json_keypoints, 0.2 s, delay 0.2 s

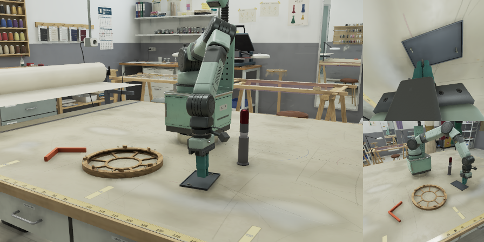R 474 289 44, 1 5 -100, -100 -4 -1, 6. Camera 1460 828 465, -83 -52 -22, -53 85 0
{"arm": {"points": [473.3, 282.9, 164.0, 487.0, 289.0, 44.3, 460.9, 288.0, 44.1]}}

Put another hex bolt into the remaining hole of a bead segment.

{"arm": {"points": [485.6, 208.5, 195.8, 499.6, 240.2, 80.4, 479.7, 242.6, 80.4]}}
